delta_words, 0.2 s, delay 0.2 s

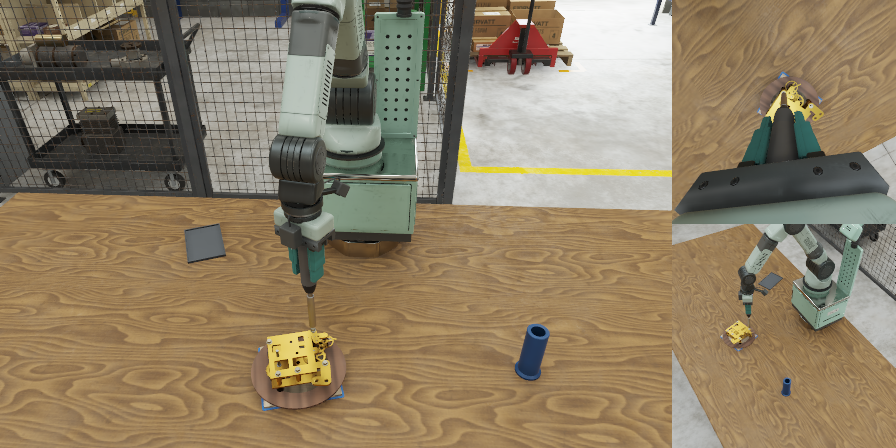R -69 591 713, 0 100 0, 81 -1 -58, 30. Camera 806, -2 57 82, 100 3 0

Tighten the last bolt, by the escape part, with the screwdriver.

R down 4 tipaway 0 close 30
